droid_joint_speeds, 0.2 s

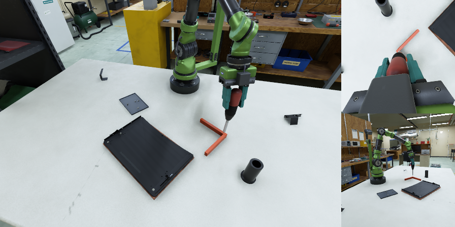R joints -6 8 -15 112 -16 54 -1, 401 -65 183, 24 -9 -97, -34 -94 0, 41. Camera 678 -441 542, -65 33 -69, 47 88 -2

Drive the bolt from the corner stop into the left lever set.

[-0.01, -0.10, 0.00, -0.12, -0.11, 0.26, -0.07, 0.67]
